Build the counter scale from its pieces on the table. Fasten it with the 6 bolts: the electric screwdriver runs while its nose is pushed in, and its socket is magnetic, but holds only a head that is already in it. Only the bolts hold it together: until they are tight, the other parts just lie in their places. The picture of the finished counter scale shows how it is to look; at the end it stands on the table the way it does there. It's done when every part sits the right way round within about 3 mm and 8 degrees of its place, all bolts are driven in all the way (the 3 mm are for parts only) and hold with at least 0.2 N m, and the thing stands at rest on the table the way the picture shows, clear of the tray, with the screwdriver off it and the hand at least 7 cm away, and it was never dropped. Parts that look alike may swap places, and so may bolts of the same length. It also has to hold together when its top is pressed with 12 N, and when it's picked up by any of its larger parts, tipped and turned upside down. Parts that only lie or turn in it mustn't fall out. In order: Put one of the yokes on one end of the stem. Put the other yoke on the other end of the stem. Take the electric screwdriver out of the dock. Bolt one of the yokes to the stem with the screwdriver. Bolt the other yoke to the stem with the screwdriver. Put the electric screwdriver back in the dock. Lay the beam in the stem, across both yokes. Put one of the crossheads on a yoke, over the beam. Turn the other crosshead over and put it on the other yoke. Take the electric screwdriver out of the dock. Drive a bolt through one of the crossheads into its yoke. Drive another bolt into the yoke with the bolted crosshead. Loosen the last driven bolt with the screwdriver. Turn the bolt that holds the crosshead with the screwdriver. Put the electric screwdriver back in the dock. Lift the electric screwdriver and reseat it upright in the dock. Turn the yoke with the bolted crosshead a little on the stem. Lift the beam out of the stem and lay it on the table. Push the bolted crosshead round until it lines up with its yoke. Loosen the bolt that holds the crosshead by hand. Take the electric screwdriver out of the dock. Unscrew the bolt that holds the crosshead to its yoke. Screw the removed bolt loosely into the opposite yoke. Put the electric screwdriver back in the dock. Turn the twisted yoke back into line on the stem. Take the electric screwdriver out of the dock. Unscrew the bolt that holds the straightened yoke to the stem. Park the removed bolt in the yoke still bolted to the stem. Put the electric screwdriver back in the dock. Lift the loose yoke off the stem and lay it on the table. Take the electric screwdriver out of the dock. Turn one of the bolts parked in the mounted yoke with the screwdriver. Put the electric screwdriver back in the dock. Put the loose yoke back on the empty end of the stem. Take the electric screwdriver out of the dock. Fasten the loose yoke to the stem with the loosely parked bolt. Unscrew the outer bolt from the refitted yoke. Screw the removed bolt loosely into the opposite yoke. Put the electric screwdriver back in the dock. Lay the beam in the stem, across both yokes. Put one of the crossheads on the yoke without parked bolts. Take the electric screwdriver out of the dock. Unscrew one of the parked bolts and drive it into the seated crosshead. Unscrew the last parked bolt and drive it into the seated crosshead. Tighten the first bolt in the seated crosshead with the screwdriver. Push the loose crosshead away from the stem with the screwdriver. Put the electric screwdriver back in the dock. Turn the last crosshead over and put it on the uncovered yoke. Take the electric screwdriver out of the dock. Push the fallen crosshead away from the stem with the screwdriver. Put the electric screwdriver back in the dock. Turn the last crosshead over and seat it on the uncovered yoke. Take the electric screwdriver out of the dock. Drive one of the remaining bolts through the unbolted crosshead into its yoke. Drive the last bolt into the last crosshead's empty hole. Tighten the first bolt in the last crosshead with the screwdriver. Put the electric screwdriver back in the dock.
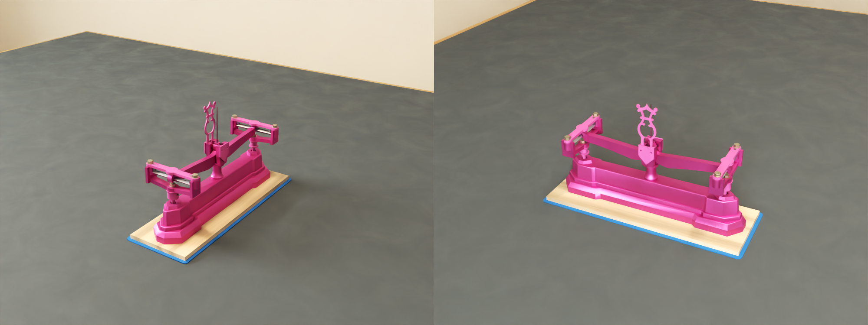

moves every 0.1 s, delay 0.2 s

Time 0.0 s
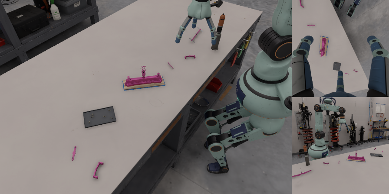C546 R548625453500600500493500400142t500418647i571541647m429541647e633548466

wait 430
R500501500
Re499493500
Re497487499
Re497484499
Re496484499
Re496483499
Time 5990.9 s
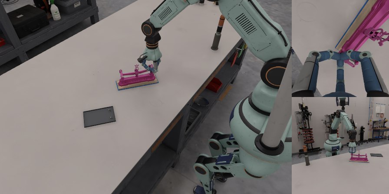C546 R506693477503600495467506594000t500494632i505503631m495502631e558571446

hold
hold
hold
hold
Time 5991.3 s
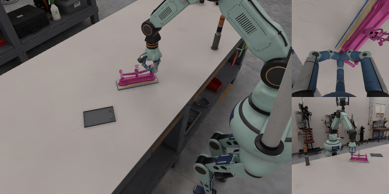C546 R506693477503600495467506594000t500494632i505503631m495502631e558571446

hold
hold
hold
hold
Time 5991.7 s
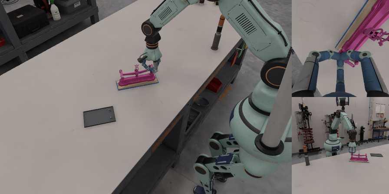C546 R506693477503600495467506594000t500494632i505503631m495502631e558571446

hold
hold
R500501499
hold
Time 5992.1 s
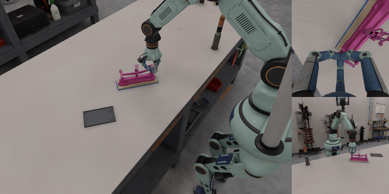C546 R506693477503600495467506594000t500494632i505503631m495502631e558571446

hold
hold
hold
hold
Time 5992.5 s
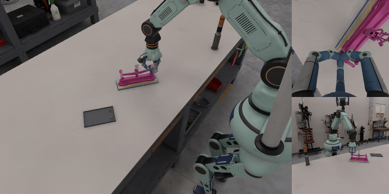C546 R506693477503600495467506594000t500494632i505503631m495502631e558571446

hold
hold
hold
hold
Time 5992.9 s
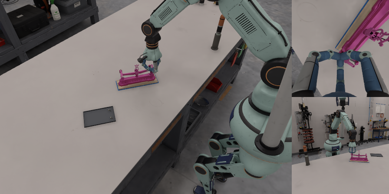C546 R506693477503600495467506594000t500494632i505503631m495502631e558571446

hold
hold
hold
hold
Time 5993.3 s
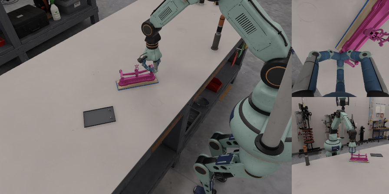C546 R506693476503600495467506594000t500494632i505503631m495502631e558571446

hold
hold
hold
hold
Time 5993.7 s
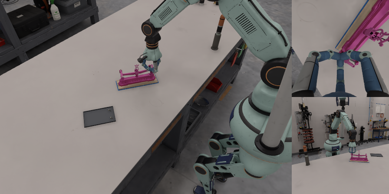C546 R506693476503600495467506594000t500494632i505503631m495502631e558571446

hold
hold
hold
hold
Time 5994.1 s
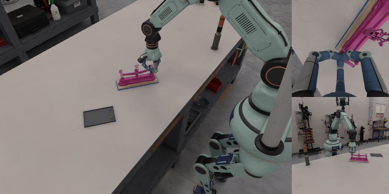C546 R506693476503600495467506594000t500494632i505503631m495502631e558571446

hold
hold
hold
hold
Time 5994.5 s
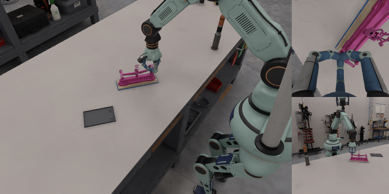C546 R506693476503600495467506594000t500494632i505503631m495502631e558571446

hold
hold
hold
hold
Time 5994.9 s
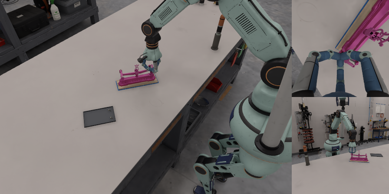C546 R506693476503600495467506594000t500494632i505503631m495502631e558571446

hold
hold
hold
hold
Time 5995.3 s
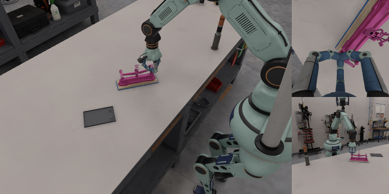C546 R506693476503600495467506594000t500494632i505503631m495502631e558571446

hold
hold
hold
hold
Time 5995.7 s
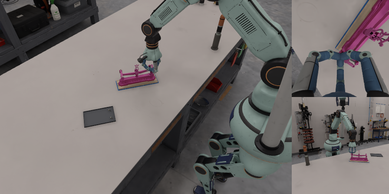C546 R506693476503600495467506594000t500494632i505503631m495502631e558571446

hold
hold
hold
hold
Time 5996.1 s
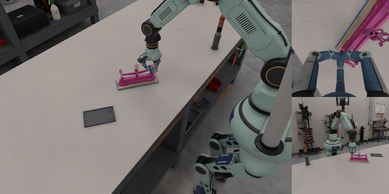C546 R506693476503600495467506594000t500494632i505503631m495502631e558571446

hold
hold
hold
hold
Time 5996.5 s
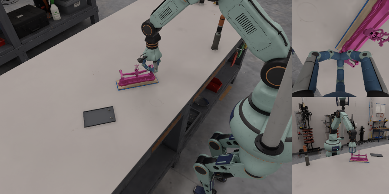C546 R506693476503600495467506594000t500494632i505503631m495502631e558571446

hold
hold
hold
hold
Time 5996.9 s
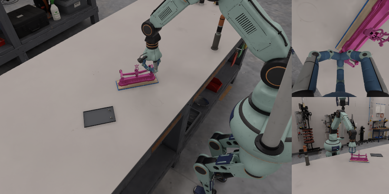C546 R506693476503600495467506594000t500494632i505503631m495502631e558571446

hold
hold
hold
hold
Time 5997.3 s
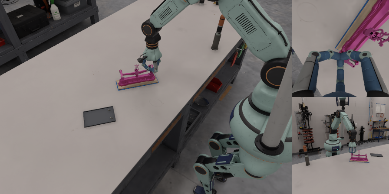C546 R506693476503600495467506594000t500494632i505503631m495502631e558571446

hold
hold
hold
hold
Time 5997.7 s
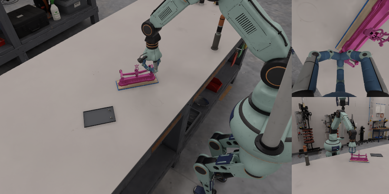C546 R506693476503600495467506594000t500494632i505503631m495502631e558571446

hold
hold
hold
hold
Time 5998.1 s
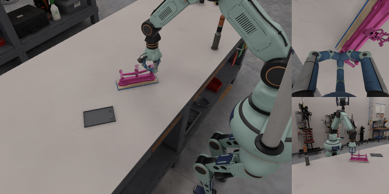C546 R506693476503600495467506594000t500493632i505503631m495502631e558571446

hold
hold
hold
hold
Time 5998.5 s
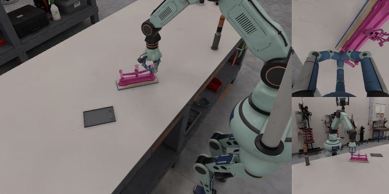C546 R506693476503600495467506594000t500493632i505503631m495502631e558571446

hold
hold
hold
hold
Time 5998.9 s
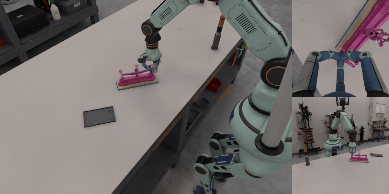C546 R506693476503600495467506594000t500493632i505503631m495502631e558571446

hold
R500501500501498500500
R500501500501497500500
R499501500501497500500
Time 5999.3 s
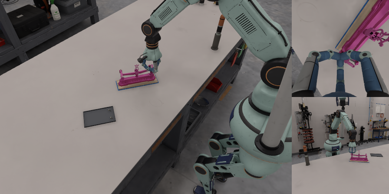C546 R506693476503600495467506594000t500493632i505503631m495502631e558571446

R499501500502497500500
R500501500502496500500
R501501500501496500500
R501501500501497500500
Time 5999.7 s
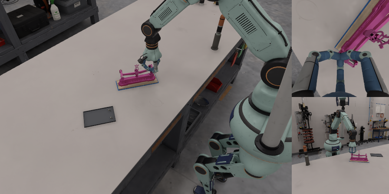C546 R506693477503600497462504593000t500493632i505503631m495502631e558571445

R500501500502497500500
hold
R500501500500499500500
hold
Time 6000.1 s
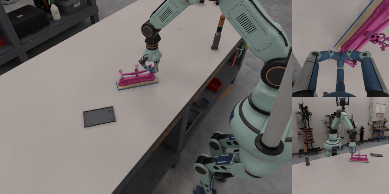C546 R506693477503600500458502591000t500493632i505503631m495502631e558571445

Ri497498498
hold
hold
hold
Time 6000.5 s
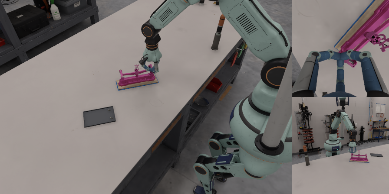C546 R506693477503600499457502590000t500493632i505503631m495502631e558571445

hold
hold
hold
hold
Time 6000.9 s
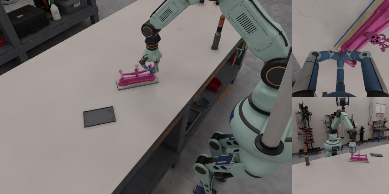C546 R506693477503600499457502590000t500493632i505503631m495502631e558571445

hold
hold
hold
hold
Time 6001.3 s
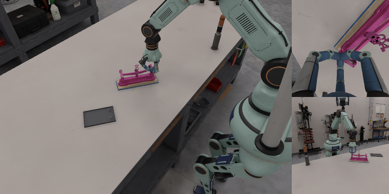C546 R506693477503600499457502590000t500493632i505503631m495502631e558571445

hold
hold
hold
hold
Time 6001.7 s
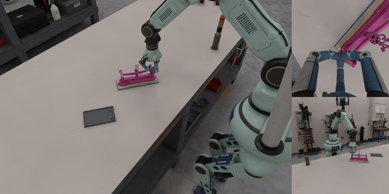C546 R506693477503600499457502590000t500493632i505503631m495502631e558571445

hold
hold
hold
hold
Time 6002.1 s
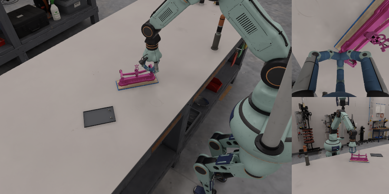C546 R506693477503600499457502590000t500493632i505503631m495502631e558571445

hold
hold
hold
hold
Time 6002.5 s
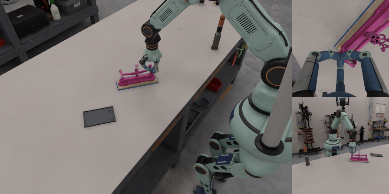C546 R506693477503600499457502590000t500493632i505503631m495502631e558571445

hold
hold
hold
hold
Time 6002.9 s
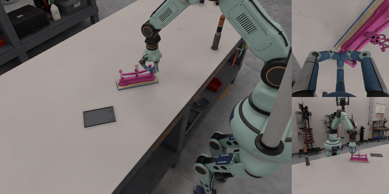C546 R506693477503600499457502590000t500493632i505503631m495502631e558571445

hold
hold
hold
hold
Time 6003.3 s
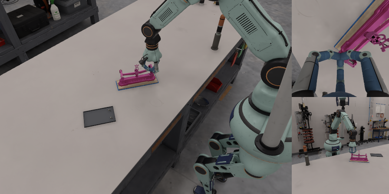C546 R506693477503600499457502590000t500493632i505503631m495502631e558571445

hold
hold
hold
hold
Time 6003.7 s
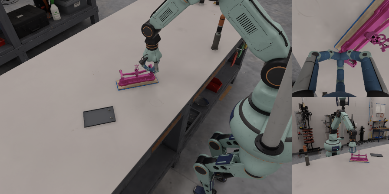C546 R506693477503600499457502590000t500493632i505503631m495502631e558571445

hold
hold
hold
hold
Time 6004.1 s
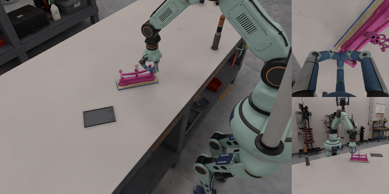C546 R506693477503600499457502590000t500493632i505503631m495502631e558571445

hold
hold
hold
hold
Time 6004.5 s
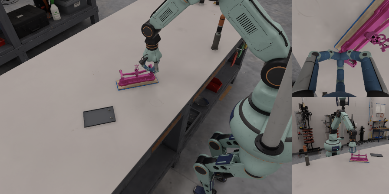C546 R506693477503600499457502590000t500493632i505503631m495502631e558571445

hold
hold
hold
hold
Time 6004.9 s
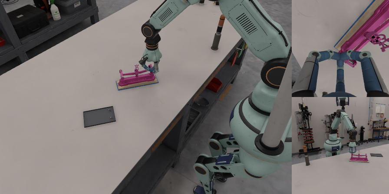C546 R506693477503600499457502590000t500493632i505503631m495502631e558571445

hold
hold
hold
hold
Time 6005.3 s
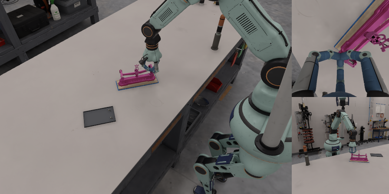C546 R506693477503600499457502590000t500493632i505503631m495502631e558571445

hold
hold
hold
hold
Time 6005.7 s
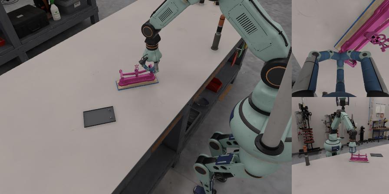C546 R506693477503600499457502590000t500493632i505503631m495502631e558571445

hold
hold
hold
hold
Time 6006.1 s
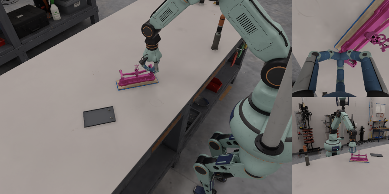C546 R506693477503600499457502590000t500493632i505503631m495502631e558571445

hold
hold
hold
hold
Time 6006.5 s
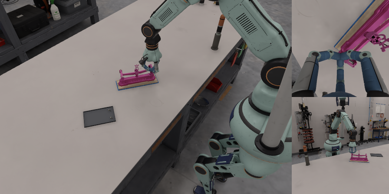C546 R506693477503600499457502590000t500493632i505503631m495502631e558571445

hold
hold
hold
hold
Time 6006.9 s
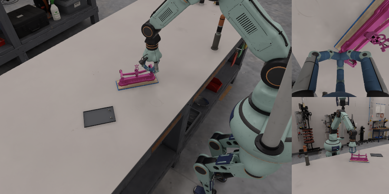C546 R506693477503600499457502590000t500493632i505503631m495502631e558571445

R500501501500498500500
R500501501500497500500
R500501501500497500500
R500501501500496500500
